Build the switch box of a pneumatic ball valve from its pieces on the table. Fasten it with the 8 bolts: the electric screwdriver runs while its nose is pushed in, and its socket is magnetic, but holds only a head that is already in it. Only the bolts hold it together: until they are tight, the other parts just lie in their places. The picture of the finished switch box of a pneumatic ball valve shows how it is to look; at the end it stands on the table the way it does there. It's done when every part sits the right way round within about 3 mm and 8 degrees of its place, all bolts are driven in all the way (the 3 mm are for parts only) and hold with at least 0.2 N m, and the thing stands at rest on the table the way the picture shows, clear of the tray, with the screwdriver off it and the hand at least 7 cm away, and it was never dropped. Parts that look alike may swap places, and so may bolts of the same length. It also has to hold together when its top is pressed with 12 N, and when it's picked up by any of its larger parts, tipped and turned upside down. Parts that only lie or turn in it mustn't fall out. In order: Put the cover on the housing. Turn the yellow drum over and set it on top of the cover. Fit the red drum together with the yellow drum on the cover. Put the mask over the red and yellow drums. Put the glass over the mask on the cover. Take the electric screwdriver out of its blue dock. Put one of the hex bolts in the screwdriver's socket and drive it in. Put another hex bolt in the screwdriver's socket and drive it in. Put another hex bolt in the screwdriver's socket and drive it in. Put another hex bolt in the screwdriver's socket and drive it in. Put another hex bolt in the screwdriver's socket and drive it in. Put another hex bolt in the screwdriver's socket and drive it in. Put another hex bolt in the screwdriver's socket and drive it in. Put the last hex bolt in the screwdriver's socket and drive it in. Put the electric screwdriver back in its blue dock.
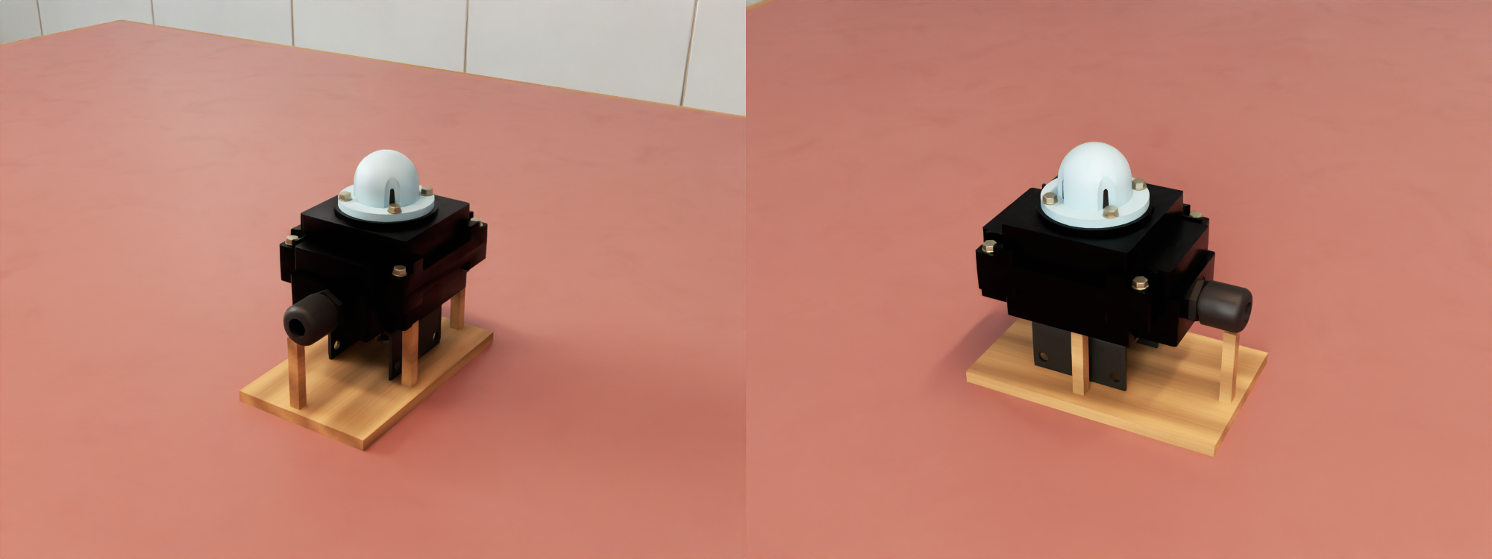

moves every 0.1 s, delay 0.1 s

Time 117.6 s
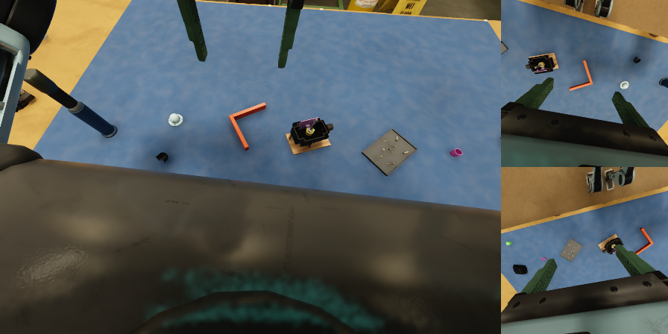C569 R572524278500600500401500511110e622479220 L495544310500600500401500510110e426523309 E507569

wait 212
E499499
E491484
E477459
E463435
E459429
E468445
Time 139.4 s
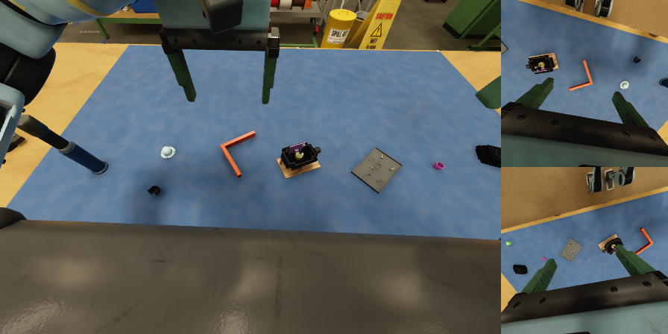C559 R568527282500600500400500501110e623482229 L488547306500600500400500500110e419526298 E501558

hold
hold
hold
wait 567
R500501500 L500501500
hold
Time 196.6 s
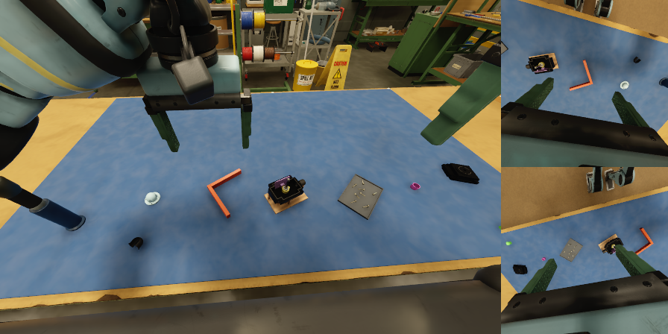C551 R563530285500600500400500492110e622485237 L482550302500600500400500492110e414529289 E496550

Re501494501 Le498497499
Re502489501
Re502486501 L500501500
R500503500e502486501 Le496493497
Re502485501 Le496491496
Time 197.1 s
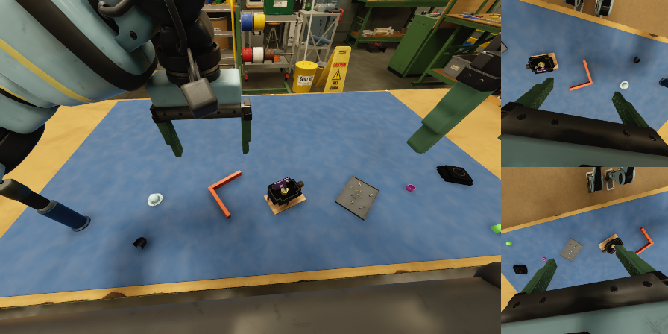C551 R563535287500600500400500492110e623486239 L481556304500600500400500492110e413532290 E496550

Re501483502 Le497491496
R500500500e501482501 Le497490495
Re500482501 Le497489495
R500500500e500483501 Le497489494
Re500484501 L500500500e498490494
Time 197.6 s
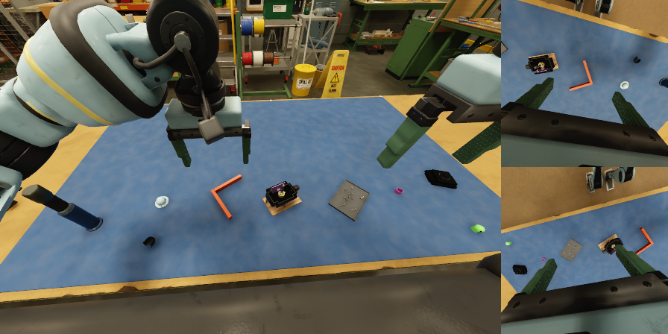C551 R563547291500600500400500492110e623488243 L481567308500600500400500492110e410538291 E496550

R500499500e500486501 L500499500e498491495
Re499489500
R500499500 L500499500
L500499500
hold
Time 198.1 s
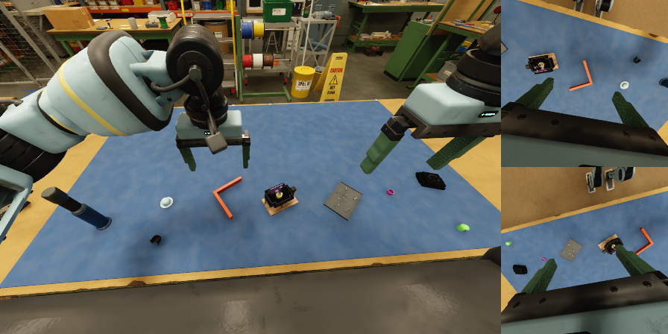C550 R562555295500600500400500492110e622489247 L481575312500600500400500492110e409542293 E496550

hold
hold
hold
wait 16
B500499500
B500496500
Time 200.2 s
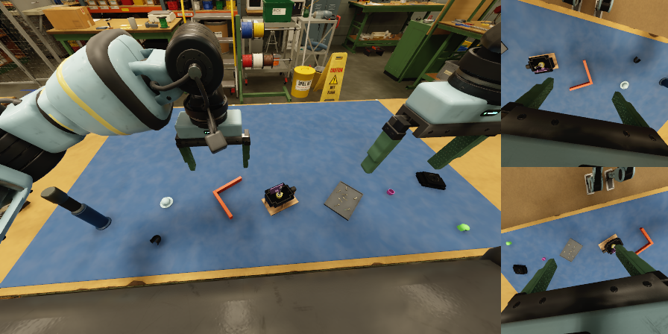C551 R562554294500600500400500492110e623489247 L481574312500600500400500492110e409542293 E496550

B500492500
B500488500
B500484500
B500480500
B500476500
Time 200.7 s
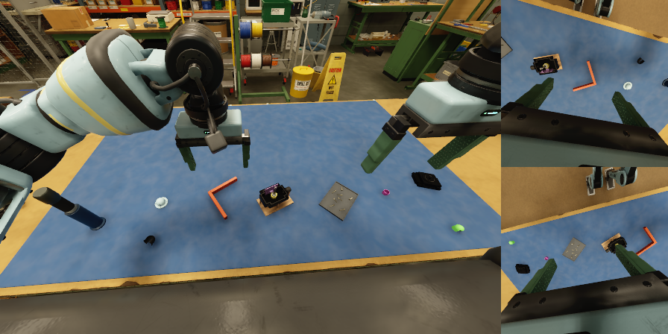C551 R562554294500600500400500492110e622489247 L481574312500600500400500492110e408542293 E496550

B500473500
B500470500
B500467500
B500465500
B500464500
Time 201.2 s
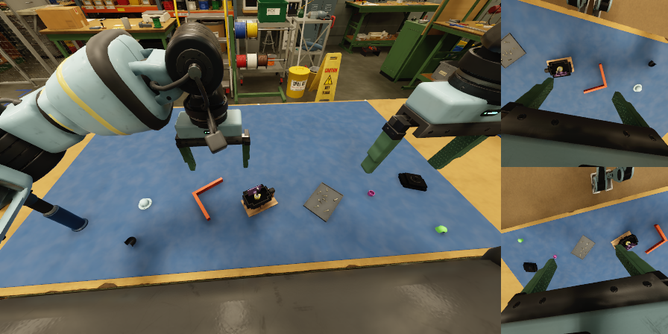C551 R562554294500600500400500492110e621489247 L481574312500600500400500492110e408542293 E496550

B500463500
B500463500
B500463500
B500463499
B500464499
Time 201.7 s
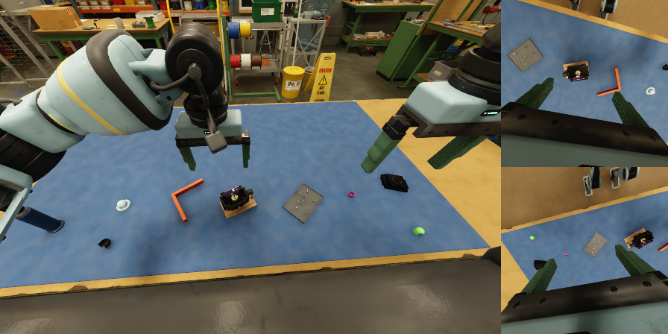C551 R562554294500600500400500492110e620489247 L481574312500600500400500492110e407542293 E496550

B500465500
B500467500
B500470500
B500473500
B500476500
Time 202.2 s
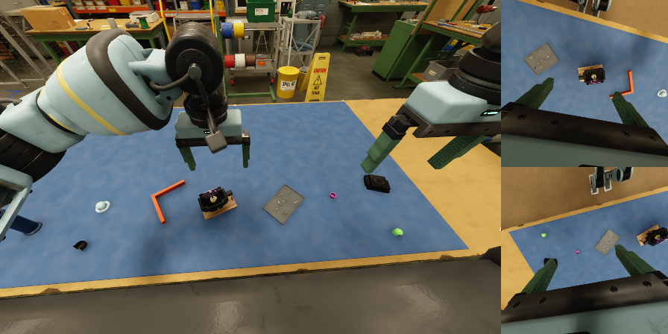C551 R562554294500600500400500492110e621489247 L481574312500600500400500492110e408542293 E496550

B500480500
B500484500
B500488500
B500492500
B500496500
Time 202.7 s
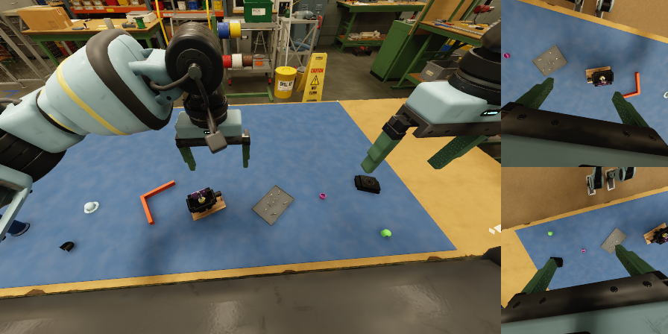C551 R562554294500600500400500492110e622489247 L481574312500600500400500492110e409542293 E496550

hold
hold
hold
hold
hold
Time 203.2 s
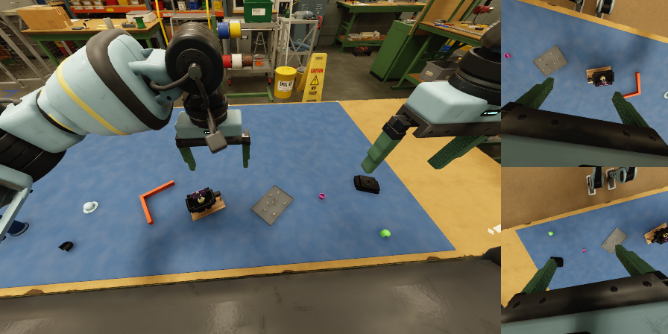C551 R562554294500600500400500492110e623489247 L481574312500600500400500492110e410542293 E496550

hold
hold
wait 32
R502499502500501500500
R505498504501504501500
R509498507502506502500
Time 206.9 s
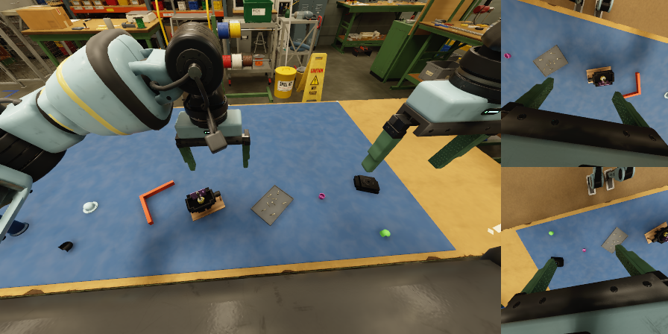C551 R563554295500600500400500494110e623489247 L481574312500600500400500492110e409542293 E496550

R513497509503508502500
R516496511503511503500e507505490
R520495514503513503500
R525495515504515504500e511510487
R529496516504517505500
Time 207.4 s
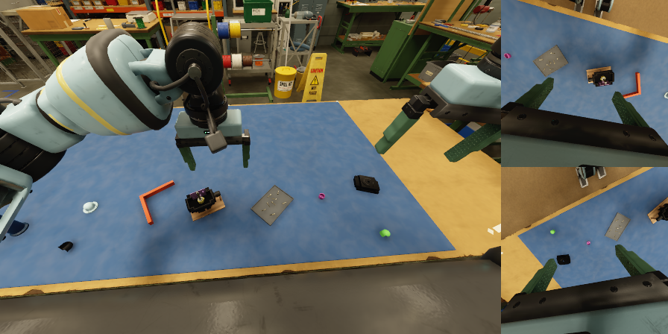C551 R572552301495600506401494513110e627493243 L481574312500600500400500492110e409542293 E496550

R533498516504519505500e514516485
R536500516504521506500
R539502516504522507500e515521485
R541506515503523507500
R542510514502523508500
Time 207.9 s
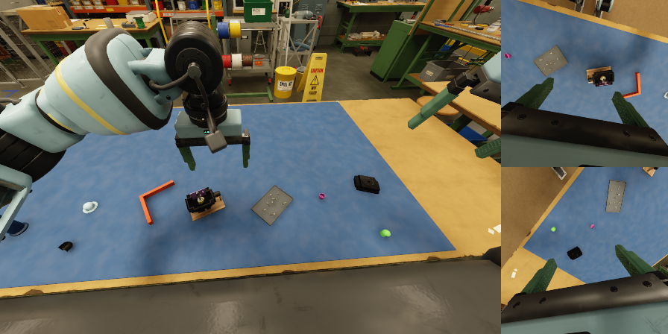C551 R591552310487598516415480549110e635503235 L481574312500600500400500492110e409542293 E496550

R543515513500523508500e513528491
R542520513499523508500
R540525512499523508500e511531496
R536530511498523509500e511535499
R532536511496522509500e508535503
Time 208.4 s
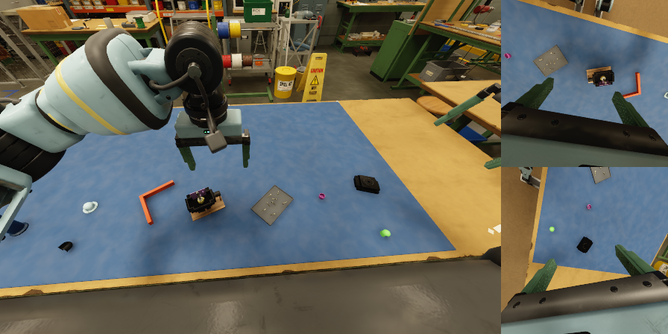C551 R614562317479595523448469580110e643519230 L481574312500600500400500492110e409542293 E496550

R527540512494521508500e506535508
R522543512493519507500e504535511
R516542513494517505500
R510547513492516504500
R505543515492515503500e497531521
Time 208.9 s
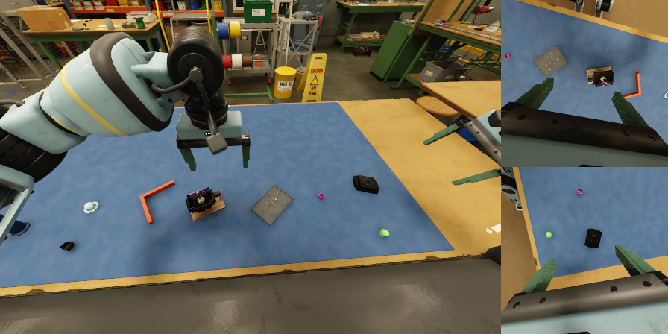C551 R626586324474594520484475596110e645538235 L481575312500600500400500492110e409542293 E496550

R501542516492513502500e495527523
R497538516492511500500
R494537515492510499500e492519525
R493532516493509498500e491512525
R493528516494508496500
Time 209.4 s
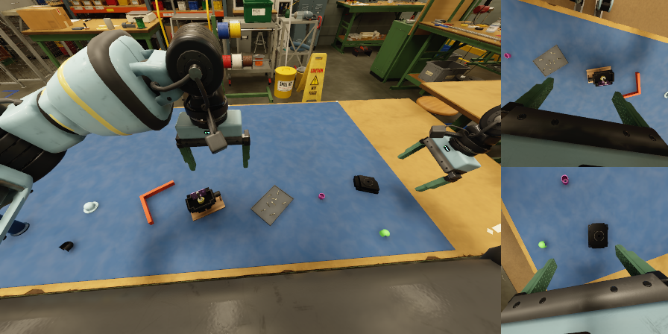C551 R625607332476596511507490599110e642552248 L481575312500600500400500492110e409542293 E496550

R493525516494506495500e490509525
R493522515495506494500
R494515515496505494500e489502522
R495512513496504494500
R496510512497504494500e490498519
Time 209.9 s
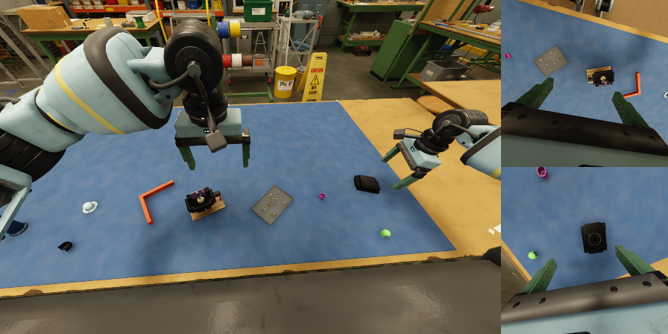C551 R621618341486599503517499598110e636556261 L481574312500600500400500492110e409542293 E496550

R497509511498504493500
R499503511499503494500e492497514
R499502508499502495500
R500502507499502496500
R500502505499501497500
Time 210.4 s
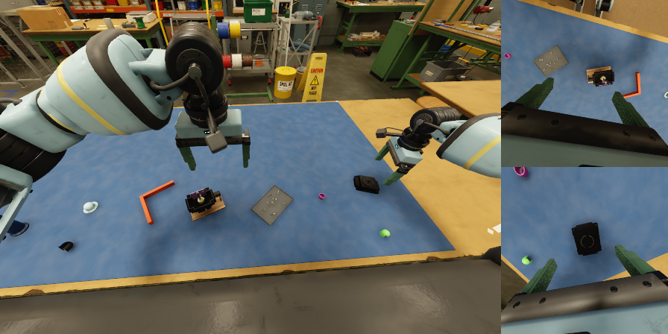C550 R620621346497600500523500597110e631556270 L481575312500600500400500492110e409542293 E496550

R500500504500501498500e498496504
hold
hold
hold
hold
hold
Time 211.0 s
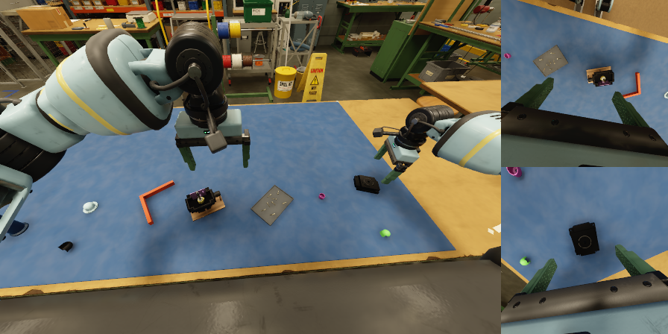C551 R620621347499600500524500597110e630555272 L481574312500600500400500492110e409542293 E496550

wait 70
R500502500500500500472
R500505500
R500511500
R500517500
R500524500
R500530501
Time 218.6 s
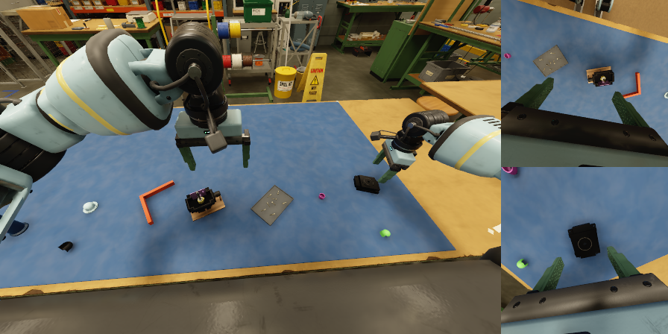C551 R620626348499600500524500597082e629556272 L481574312500600500400500492110e409542293 E496550

R500531501
R500527500
R500521500
R500515500
R500510499
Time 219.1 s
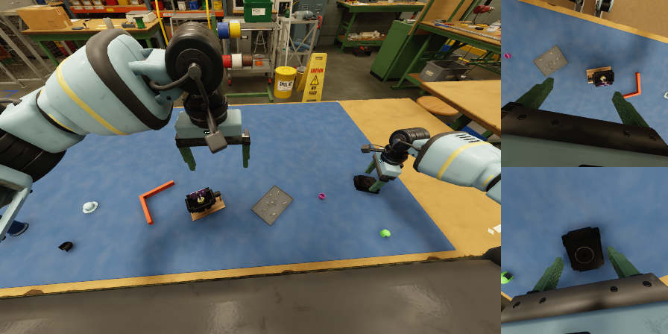C551 R620640348499600500524500597082e626562274 L481574312500600500400500492110e409542293 E496550

R500506500
R500503501
hold
hold
R500500500500500500460
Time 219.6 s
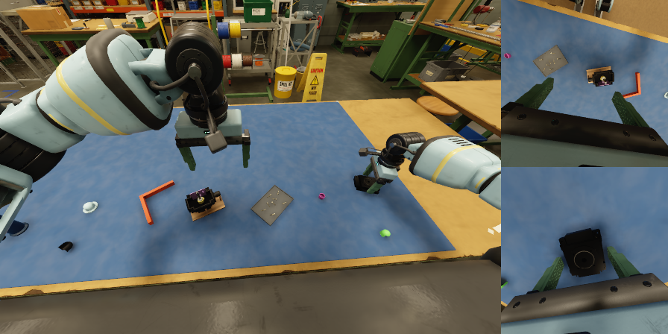C551 R620644348499600500525500597082e625564275 L481574312500600500400500492110e409542293 E496550

R500500500500500500460
R500500500500500500460
R500500500500500500460
R500500500500500500490
R500500500500500500490
R500500500500500500490
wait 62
R500499500
R500494500
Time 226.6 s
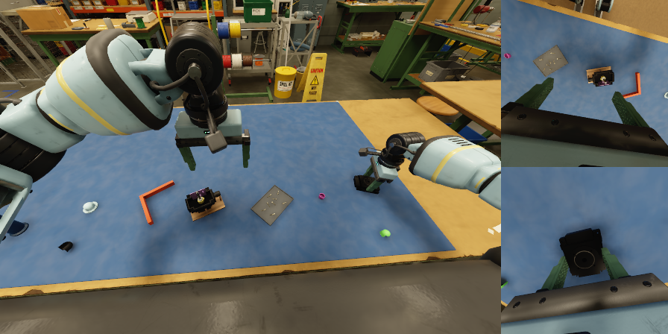C551 R620644348499600500525500597061e625564275 L481574312500600500400500492110e409542293 E496550

R500486500
R500474500
R500467500
R500471500
R500481499
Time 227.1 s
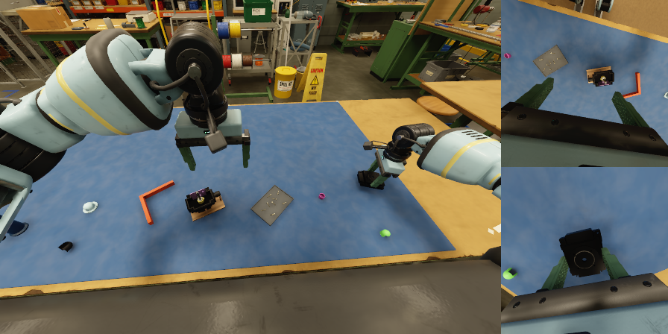C551 R620634348500600500524500597061e628560273 L481574312500600500400500492110e409542293 E496550

R500491500
hold
hold
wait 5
B500501500
B500506500
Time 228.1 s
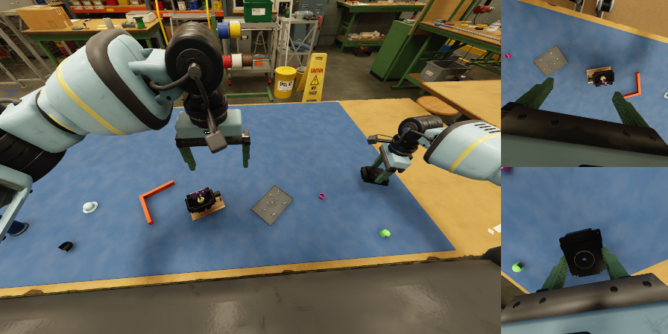C551 R620629348499600500524500597061e629558273 L481574312500600500400500492110e409542293 E496550

B500514500
B500521500
R497498499500500499500 B500527500
B501530500
R500499500 B501532500
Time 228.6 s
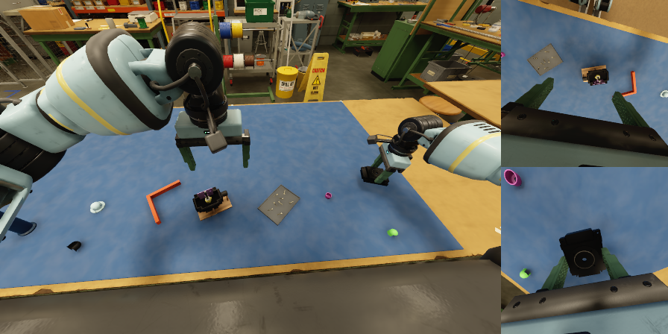C551 R620629348500600500524500597061e629558273 L481574312500600500400500492110e409542293 E496550

B500532500
B500531500
B500527500
B500522500
B500515500
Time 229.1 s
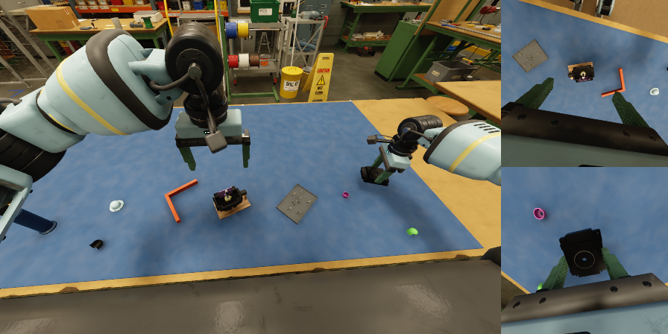C550 R620629348500600500525500597061e629558273 L481574312500600500400500492110e410542293 E496550

B501508500
hold
hold
hold
hold
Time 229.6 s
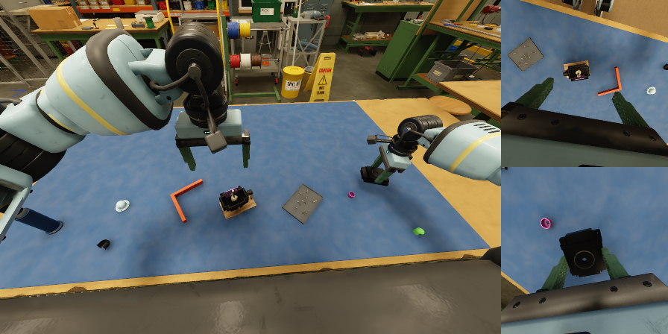C551 R620629348500600500525500597061e629558272 L481574312500600500400500492110e409542293 E496550

hold
hold
hold
hold
hold
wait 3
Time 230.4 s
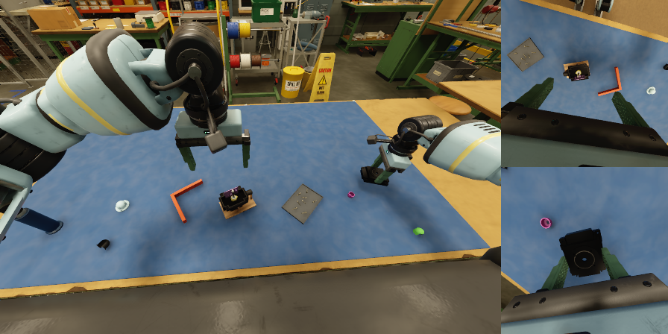C551 R620629348500600500524500597061e629558273 L481574312500600500400500492110e409542293 E496550

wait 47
R499498500 L499499500
R498494499500501500500 L495496500e495494498
R493488499500504500500 L487494499e487488495
R481482497500510500500 L475494498e475482489
R469480495500516500500 L464495497e465477482
R459480493500521500500 L455494496e458477475
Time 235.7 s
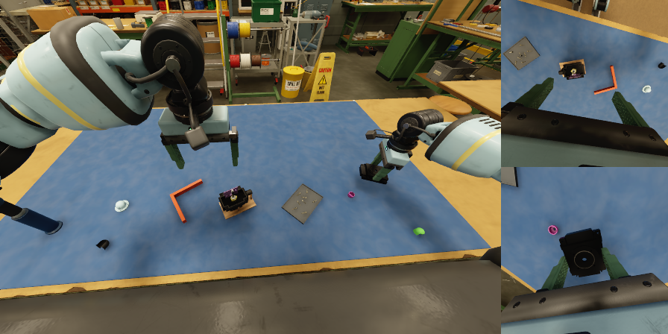C551 R614623346500600500535500594061e629556272 L473572311500600500400500492110e403537290 E496550

R453484491500524500500 L449497495
R451486491500525500500 L448499495
R451488491500525500500 L448502496e461504469
R450489492500525501500 L448503496
R449491491500526501500 L448504496
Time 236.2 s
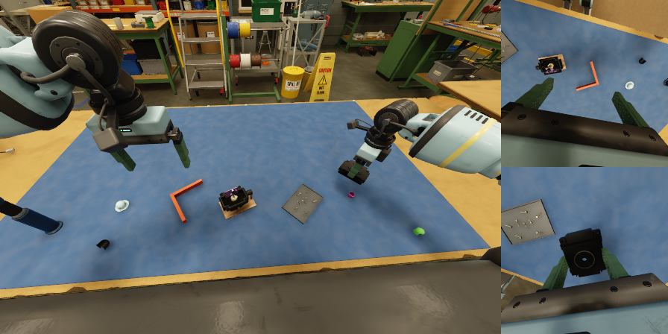C551 R588615342501600500572499569061e628555274 L446571308500600500400500492110e381533275 E496550

R450492491499526500500 L449507496
R450492491500526500500 L451509497
R450492492500526500500e481501519 L457511497
R450493492500526501500 L466511497
R449494492500527501500 L479511498
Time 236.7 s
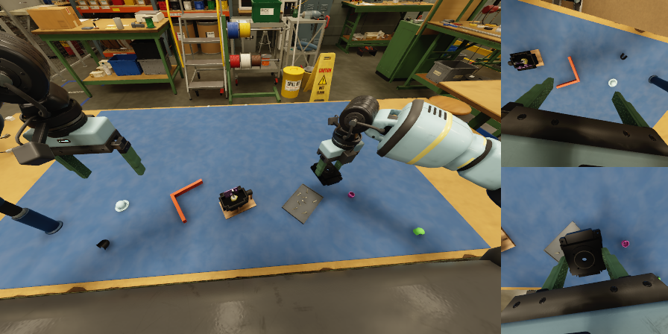C551 R561610337500600500596500527061e619557284 L420576306500600500400500492110e366537256 E496550

R449496491500527500500 L490509500
R449497491500526500500 L496505500
R449497492500526500500
R449498491500526500500
R449498491500526501500e462503517
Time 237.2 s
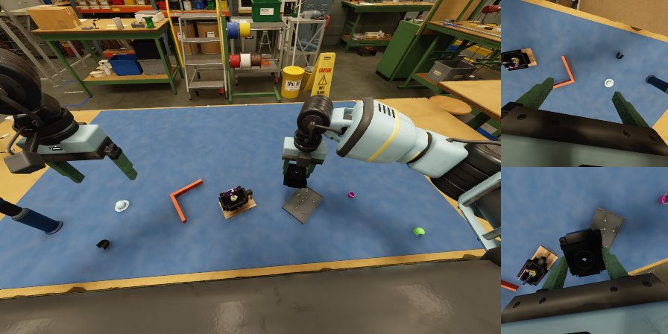C551 R533608332500600500597500477061e603560295 L415579306500600500400500492110e363539252 E496550

R449498491500526501500
R448499492500526500500
R449502491500526500500
R450503491500526501500
R450505491500526501500
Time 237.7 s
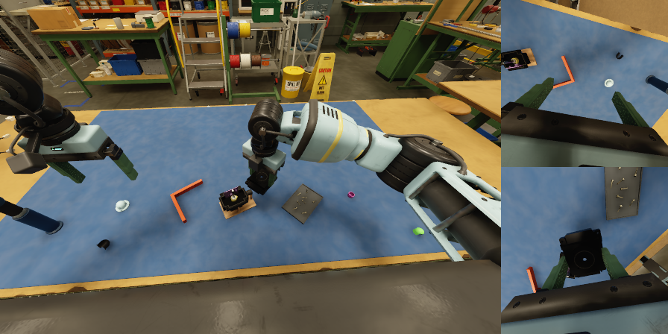C551 R505609327500600500575500434061e580563303 L416579306500600500400500492110e363539252 E496550

R452509492501525500500
R460515493501521500500
R471519494500515500500
R486517497500508501500
R496512500
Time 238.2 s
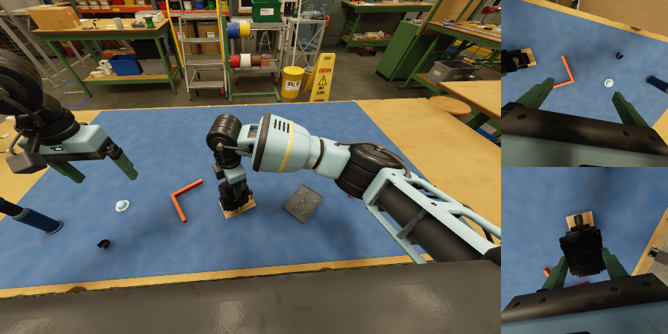C551 R484616323500600500546500411061e559568303 L416579306500600500400500492110e363539252 E496550

R501506500
hold
R500500500 L500500500
hold
hold
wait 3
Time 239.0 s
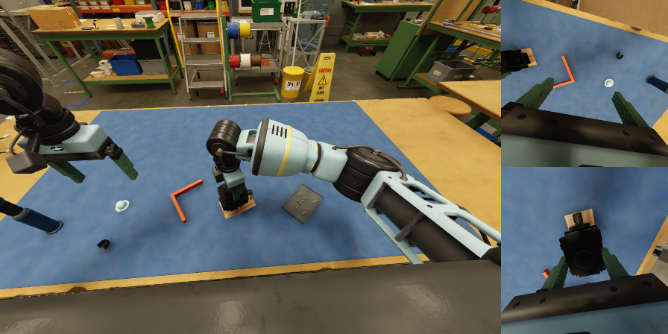C551 R484619323500600501545501411061e558569303 L416579306500600500400500492110e363539252 E496550

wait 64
R500501500
R500503501500500499500
R500504501
R500504501
R500504500
R500504500
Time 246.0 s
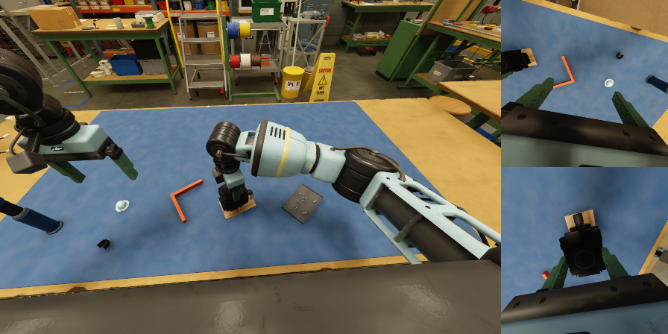C551 R484621323500600500545500411061e558570302 L416579306500600500400500492110e363539252 E496550

R500504500
R500503502
R499502501
R499501498
R501501498
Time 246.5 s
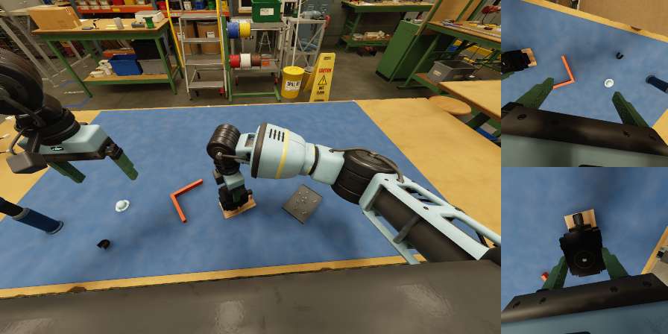C551 R484622324501600500545500411061e557571302 L416579306500600500400500492110e363539252 E496550

R502500501
R500500501
R498500500
R499500499
R502500500
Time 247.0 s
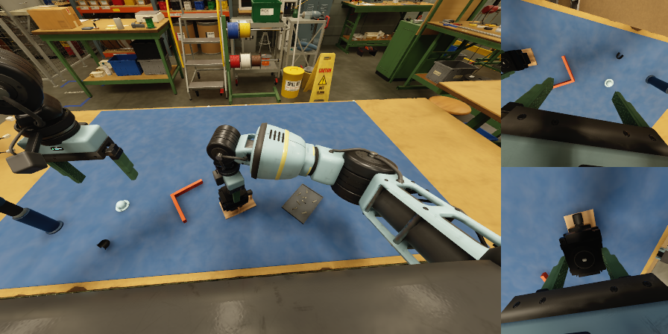C551 R484623323501600500545500411061e557571302 L416579306500600500400500492110e363539252 E496550

R501500501
R499500502
R499501501
R501501498
R501501499
